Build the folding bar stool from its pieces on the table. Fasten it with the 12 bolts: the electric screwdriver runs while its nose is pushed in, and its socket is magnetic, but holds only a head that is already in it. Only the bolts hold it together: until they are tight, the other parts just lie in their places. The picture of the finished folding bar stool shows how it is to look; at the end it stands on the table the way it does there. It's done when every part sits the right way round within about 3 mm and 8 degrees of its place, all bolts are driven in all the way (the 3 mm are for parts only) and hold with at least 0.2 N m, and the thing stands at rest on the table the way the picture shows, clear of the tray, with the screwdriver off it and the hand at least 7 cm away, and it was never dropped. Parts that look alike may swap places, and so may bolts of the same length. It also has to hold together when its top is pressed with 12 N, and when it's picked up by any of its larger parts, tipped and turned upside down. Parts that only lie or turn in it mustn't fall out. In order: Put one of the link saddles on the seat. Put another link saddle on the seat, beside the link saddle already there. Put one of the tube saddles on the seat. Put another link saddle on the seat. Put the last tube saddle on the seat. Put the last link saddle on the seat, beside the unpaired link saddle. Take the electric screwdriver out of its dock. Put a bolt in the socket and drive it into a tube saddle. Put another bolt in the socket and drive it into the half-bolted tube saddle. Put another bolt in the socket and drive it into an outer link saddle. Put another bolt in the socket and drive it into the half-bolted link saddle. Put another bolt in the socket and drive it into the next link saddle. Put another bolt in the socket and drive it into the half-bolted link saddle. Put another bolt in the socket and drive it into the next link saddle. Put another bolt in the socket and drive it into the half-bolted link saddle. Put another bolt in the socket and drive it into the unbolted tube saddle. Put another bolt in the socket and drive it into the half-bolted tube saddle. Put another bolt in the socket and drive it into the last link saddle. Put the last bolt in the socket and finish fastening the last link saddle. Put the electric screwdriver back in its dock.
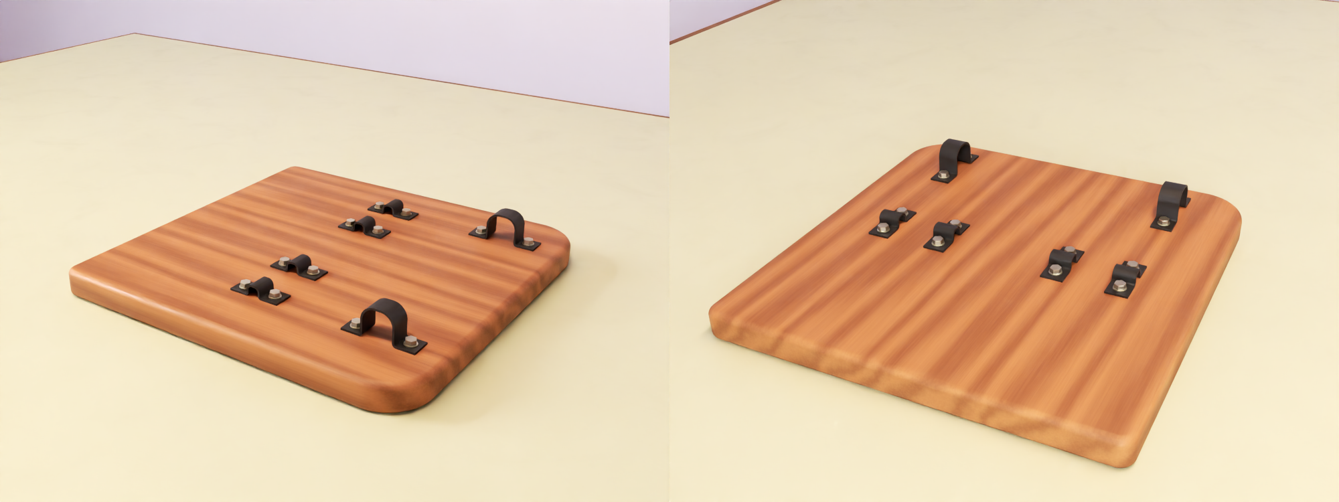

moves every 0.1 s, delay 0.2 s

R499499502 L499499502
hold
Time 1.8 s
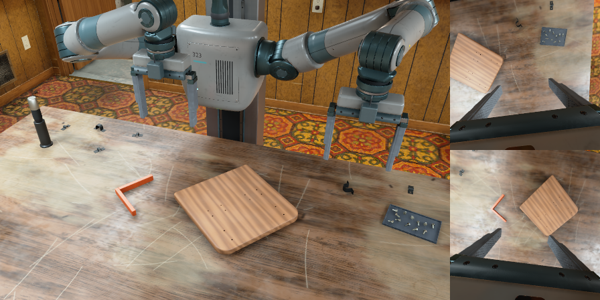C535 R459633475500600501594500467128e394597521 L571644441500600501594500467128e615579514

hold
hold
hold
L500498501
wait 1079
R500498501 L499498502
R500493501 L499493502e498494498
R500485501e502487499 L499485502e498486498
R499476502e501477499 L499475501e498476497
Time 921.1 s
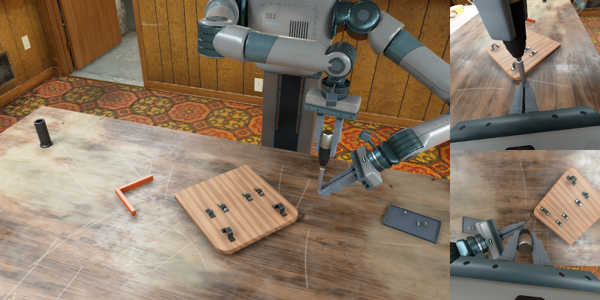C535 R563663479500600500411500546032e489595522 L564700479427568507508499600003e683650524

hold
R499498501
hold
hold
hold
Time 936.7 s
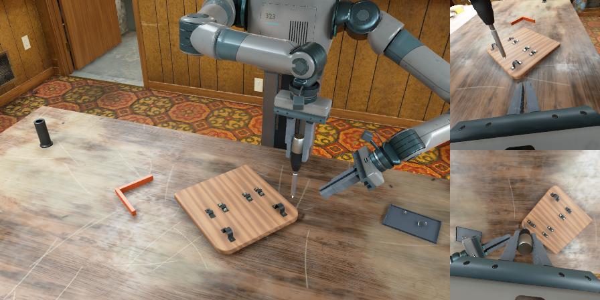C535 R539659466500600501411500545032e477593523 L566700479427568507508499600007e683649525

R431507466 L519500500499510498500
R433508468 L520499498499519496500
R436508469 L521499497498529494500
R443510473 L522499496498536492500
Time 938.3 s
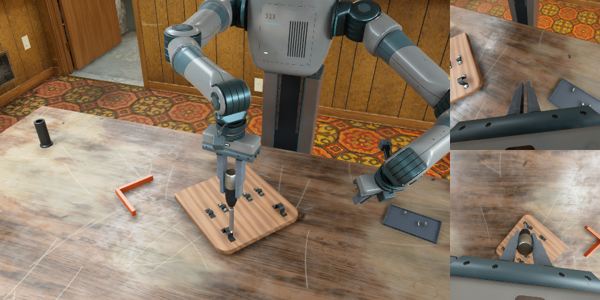C535 R498670445500600500411500545032e466601525 L591701472492585551599500516007e657640499

L521501495490544501500e497481493
L521501496491544502500
L521501497491544503500
L520500498492544505500
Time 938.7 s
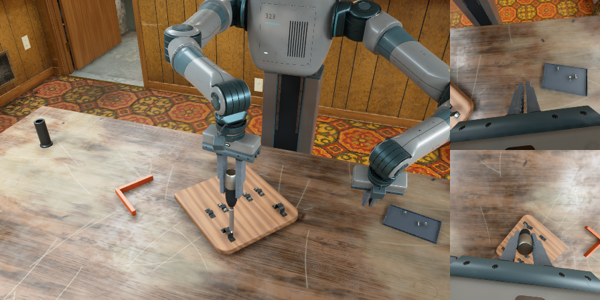C535 R498670445500600500411500545032e466601525 L598702470513590541595500470007e655632495

L520500498492544506500
L521500498493544506500
L521500499494544507500
L521500500495544508500
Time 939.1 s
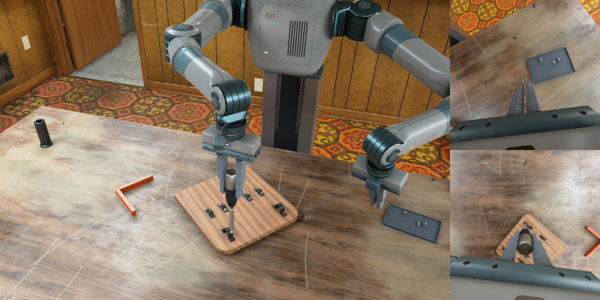C535 R498670445500600500411500545032e466601525 L603702469522594527576500435007e659629497

L521500501496544508500
L522500501496544509500e534489522
L522500501497544509500
L523499500498544510500
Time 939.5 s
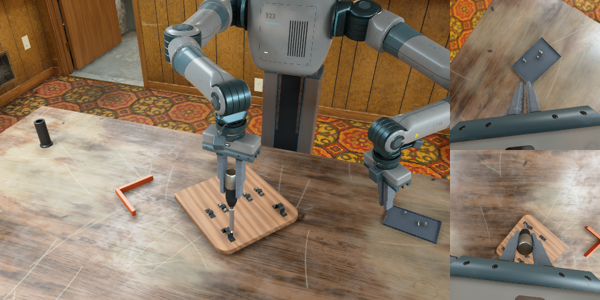C535 R498670445500600500411500545032e466601525 L610703468523597509534501406007e668627502

L524500500500544510500
L525501500501544510500
L526502500502544509500
L525503500503545509500
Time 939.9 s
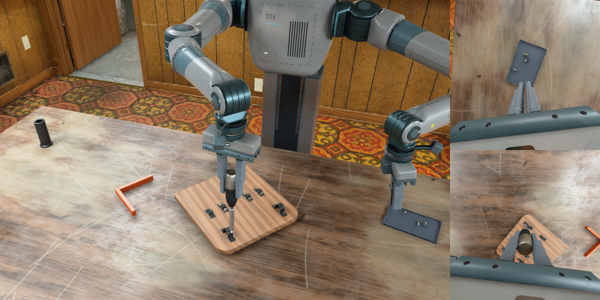C535 R498670445500600500411500545032e466601525 L617703468515599499494500400007e680623510

L525503500504545508500
L524503500505544508500
L523504501506544507500
L522505501506544507500
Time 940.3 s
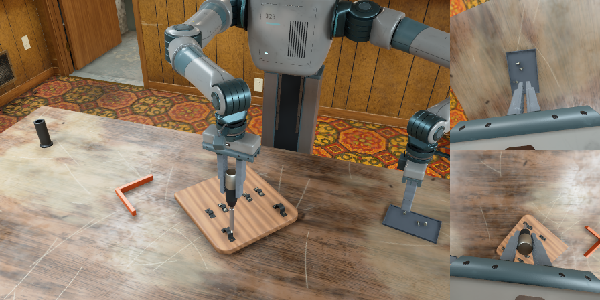C535 R498670445500600500411500545032e466601525 L625705467504600499445501417007e689620518

L521505500507544506500
L519506500508544505500
L517507500508544504500
L515508500509545503500
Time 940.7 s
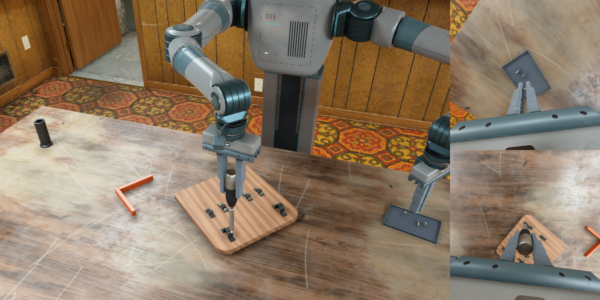C535 R498670445500600500411500545032e466601525 L632707467497600506414501450007e692619523

L514507500509545502500
L512507500510544501500
L511506500509544500500
L509505500509544498500e480506479
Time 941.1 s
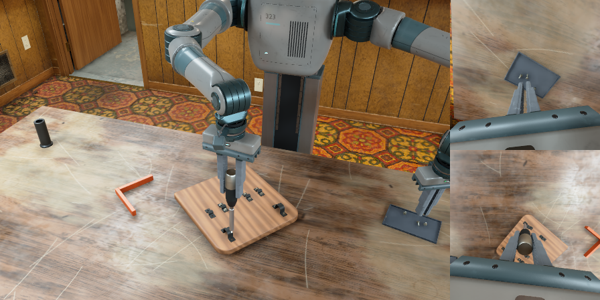C535 R498670445500600500411500545032e466601525 L636709467498599515401500488007e691621520

L509504499509543497500
L508503499508540497500
L507502498506532497500
L505502499504523497500
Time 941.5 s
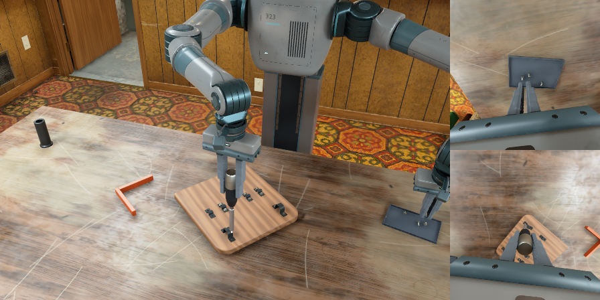C535 R498670445500600500411500545032e466601525 L640711466510597524408500538007e686623515

L503501500502514498500
hold
hold
L500499501
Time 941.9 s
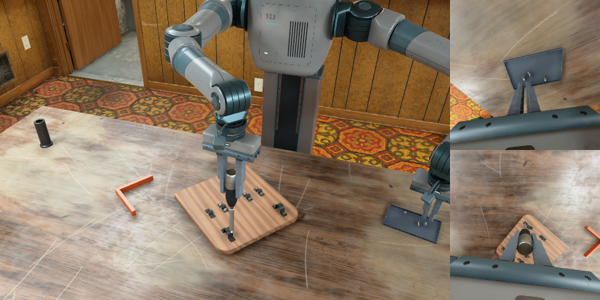C535 R498670445500600500411500545032e466601525 L642712465518595525420499560007e682624512

hold
hold
hold
hold
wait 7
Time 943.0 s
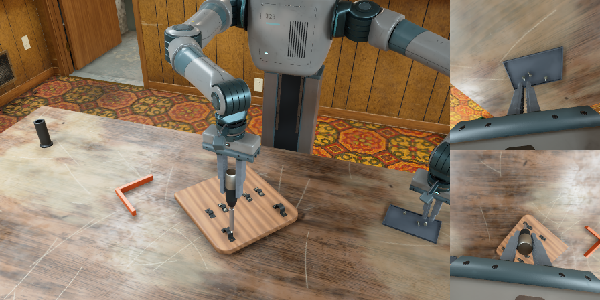C535 R498670445500600500411500545032e466601525 L642712465519595525421499561007e682624512

hold
hold
hold
hold
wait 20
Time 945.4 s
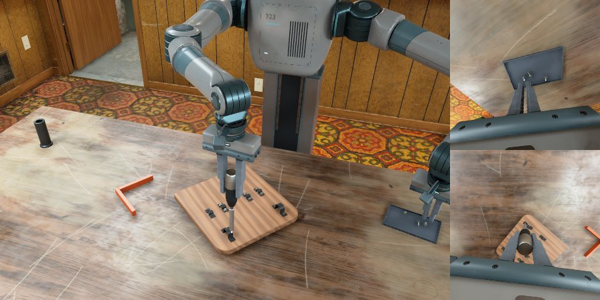C535 R498670445500600500411500545032e466601525 L642712465519595525421499561007e682624512

hold
hold
hold
hold
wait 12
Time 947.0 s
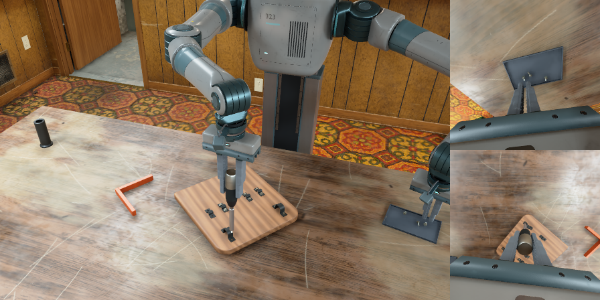C535 R498670445500600500411500545032e466601525 L642712465519595525421499561007e682624512

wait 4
R500499502
R500503502 L500502501e496495495
R500509502 L500505501e494491493
R500512501 L499507500e493487491
R499513501 L499507501e492485490
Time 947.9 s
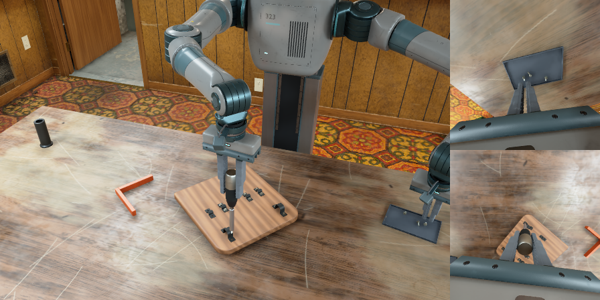C535 R498670445500600500411500545032e466602525 L642713465519595525421499561007e682623512

R499511501 L499506501e492484489
R499509502 L500504501e492484490
L500502501
R499502503
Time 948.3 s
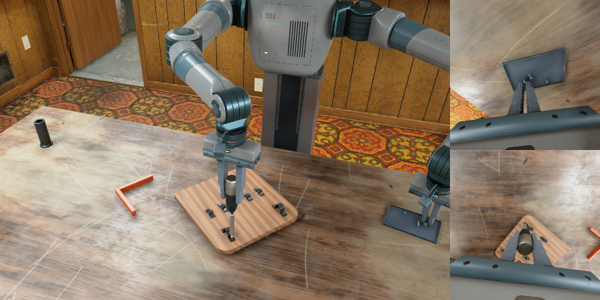C535 R498675445500600500411500545032e466604525 L642715465519595525421499561007e680619510

R499501502
R500501502
R500500502
hold
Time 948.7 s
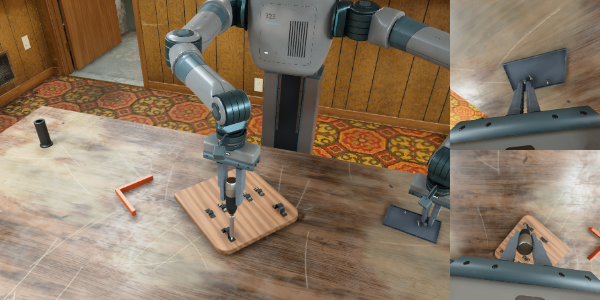C535 R498676445500600500411500545032e466605525 L642716465519595525421500561007e679616508

L500499502500500500493
hold
R499499502
hold
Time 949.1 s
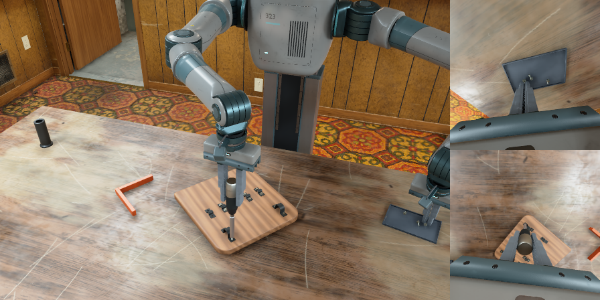C535 R498677445500600500411500545032e466605525 L642716465519595525421499561002e679616508

hold
R500499502
R500500502
hold
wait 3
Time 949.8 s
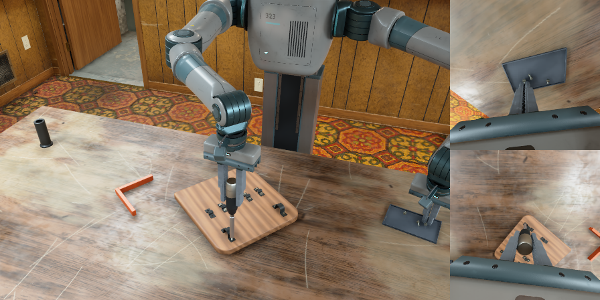C535 R498677445500600500411500545032e466605525 L642716465518595525421499561003e679616508

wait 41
R500498502
hold
hold
R499498503
hold
hold
hold
